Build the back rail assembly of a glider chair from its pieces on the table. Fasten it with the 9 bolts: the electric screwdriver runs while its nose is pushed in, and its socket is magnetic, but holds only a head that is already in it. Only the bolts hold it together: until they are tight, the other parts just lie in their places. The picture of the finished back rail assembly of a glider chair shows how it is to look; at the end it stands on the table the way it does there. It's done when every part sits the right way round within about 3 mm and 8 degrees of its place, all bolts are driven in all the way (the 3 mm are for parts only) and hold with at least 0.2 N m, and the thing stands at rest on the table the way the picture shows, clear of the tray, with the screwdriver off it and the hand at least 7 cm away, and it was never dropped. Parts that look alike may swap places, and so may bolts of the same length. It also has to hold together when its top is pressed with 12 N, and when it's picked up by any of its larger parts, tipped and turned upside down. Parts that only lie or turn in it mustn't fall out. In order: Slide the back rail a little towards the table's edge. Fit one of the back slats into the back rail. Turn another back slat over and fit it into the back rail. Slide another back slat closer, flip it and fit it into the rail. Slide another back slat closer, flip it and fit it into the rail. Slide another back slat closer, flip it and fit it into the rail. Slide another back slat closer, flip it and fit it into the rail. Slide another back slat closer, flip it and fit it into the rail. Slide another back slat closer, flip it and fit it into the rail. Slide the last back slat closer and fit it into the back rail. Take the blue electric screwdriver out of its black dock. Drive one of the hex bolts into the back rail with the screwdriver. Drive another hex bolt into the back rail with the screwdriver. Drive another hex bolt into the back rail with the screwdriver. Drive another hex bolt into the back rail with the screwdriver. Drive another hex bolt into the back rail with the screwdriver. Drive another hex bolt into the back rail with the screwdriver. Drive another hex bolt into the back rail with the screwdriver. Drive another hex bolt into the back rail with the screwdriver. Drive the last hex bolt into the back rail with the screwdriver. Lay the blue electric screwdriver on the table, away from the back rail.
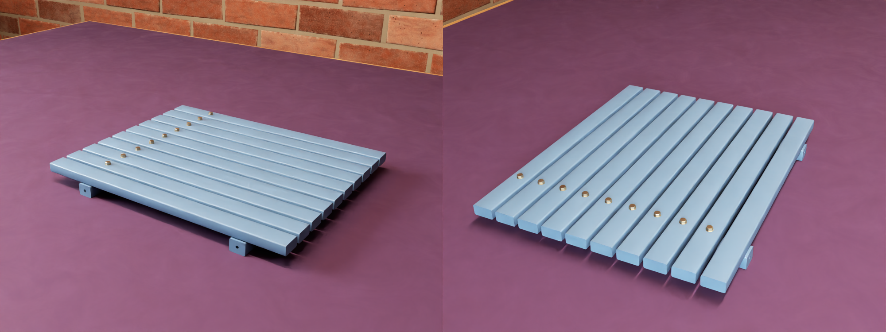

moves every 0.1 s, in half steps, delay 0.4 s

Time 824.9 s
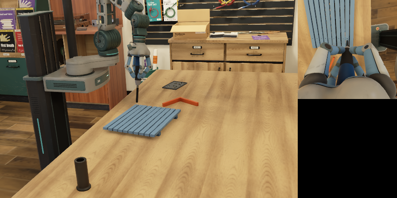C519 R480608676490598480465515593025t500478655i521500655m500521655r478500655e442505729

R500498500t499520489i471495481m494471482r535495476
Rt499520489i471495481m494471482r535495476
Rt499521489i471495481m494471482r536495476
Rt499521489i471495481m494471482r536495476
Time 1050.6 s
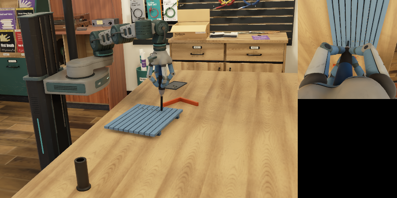C519 R507614653500600498471502596024t500478655i520500655m500521655r479500655e462559692

Rt499521488i476498486m492469480r533498477
Rt499521489i476498486m492469480r533498478
Rt499521489i476498486m492469480r533498478
Rt499521489i476498486m492469480r533498478
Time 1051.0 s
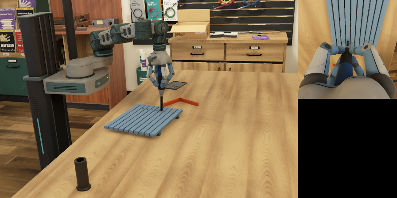C519 R507614653500600498471502596024t500478655i520500655m500521655r479500655e462559692

R500508500t499521489i476498486m492469481r533498478
Rt499521488i476498486m492469480r533498477
R503508501t499521488i476498486m492469480r533498477
R503508501t499521489i476498486m492469480r533498478
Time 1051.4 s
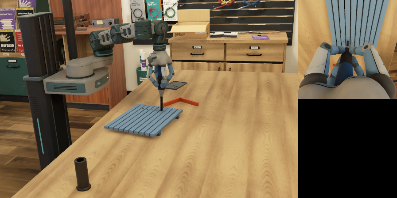C519 R507614653500600498471502596024t500478655i520500655m500521655r479500655e462559692

Rt499521489i476498486m492469480r533498478
R500508500t499521488i476498486m492469480r533498477
Rt499521488i476498486m492469480r533498477
Rt499521488i476498486m492469480r533498477
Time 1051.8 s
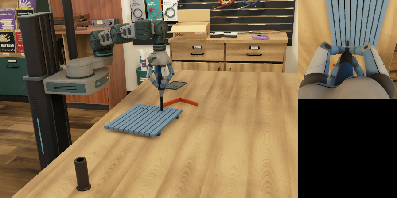C519 R507614653500600498471502596024t500478655i520500655m500521655r479500655e462559692

Rt499521489i476498486m492469481r533498478
R500508500t499521488i476498486m492469480r533498477
Rt499521488i476498486m492469480r533498477
Rt499521488i476498486m492469480r533498477
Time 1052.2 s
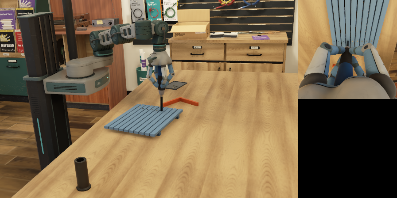C519 R507614653500600498471502596024t500478655i520500655m500521655r479500655e463559692

R501508502t499521489i476498486m492469480r533498478
Rt499521489i476498486m492469480r533498478
Rt499521488i476498486m492469480r533498477
Rt499520489i476498486m492469480r533498477
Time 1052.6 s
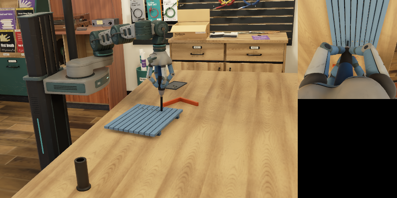C519 R507615653500600498471502596024t500478655i520500655m500521655r479500655e462559692

R502508499t499520489i476498486m492469480r532498478
Rt499521489i476498486m492469480r533498478
Rt499521488i476498486m492469480r533498477
Rt499521488i476498486m492469480r533498477
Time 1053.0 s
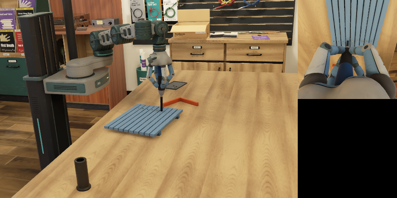C519 R507615653500600498470502595024t500478655i520500655m500521655r479500655e462560692

Rt499521489i476498486m492469480r533498478
Rt499521489i476498486m492469480r533498478
Rt499521489i476498486m492469480r533498478
Rt499521489i476498486m492469480r533498478
Rt499521488i476498486m492469480r533498477
Rt499521488i476498486m492469480r533498477
Rt499521488i476498486m492469480r533498477
Rt499521489i476498486m492469480r533498478
Rt499521489i476498486m492469480r533498478
Rt499521489i476498486m492469480r533498478
Rt499521488i476498486m492469480r533498477
Rt499521488i476498486m492469480r533498477
Rt499521488i476498486m492469480r533498477
Rt499521489i476498486m492469480r533498478
Rt499521489i476498486m492469480r533498478
Rt499521489i476498487m492469481r533498478
Rt499521488i476498486m492469480r533498477
Rt499521488i476498486m492469480r533498477
Rt499521488i476498486m492469480r533498477
Rt499521488i476498486m492469480r533498477
Rt499521488i476498486m492469480r533498477
Rt499521488i476498486m492469480r533498477
Rt499521488i476498486m492469480r533498477
Rt499521488i476498486m492469480r533498477
Rt499521488i476498486m492469480r533498477
Rt499521488i476498486m492469480r533498477
Rt499521488i476498486m492469480r533498477
Rt499521488i476498486m492469480r533498477
Rt499521488i476498486m492469480r533498477
Rt499521488i476498486m492469480r533498477
R506508506497500505500t499521488i476498486m492469480r533498477
R519508515490500514500t499521488i476498486m492469480r533498477
R531510526482500523500t499521489i476498486m492469481r533498478e543530536
R536510528480500528500t499521489i476498486m492469481r533498478
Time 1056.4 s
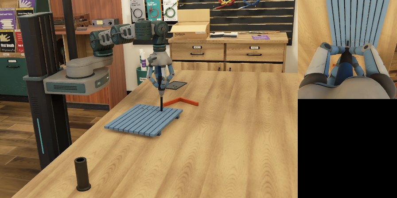C519 R507615653500600498471502596024t500478655i520500655m500521655r479500655e463560692

R531508526482500523500t499521489i476498486m492469480r534498477
R519504515486500515500t499521489i476498486m492469480r534498477
R509502510490500509500t499521488i476498486m492469480r534498476
R506500506496500506500t499521488i476498486m492469480r533498477
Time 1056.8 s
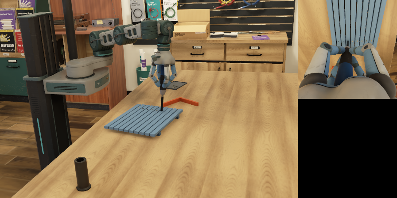C519 R510615655491599491471505595024t500478655i520500655m500521655r479500655e467562695

R505498503497500503500t499521488i476498486m492469480r533498477
R500494500t499521488i476498486m492469480r534498477
R501492502t499521489i476498486m492469480r534498477
R501488502t499521488i476498486m492469480r534498477
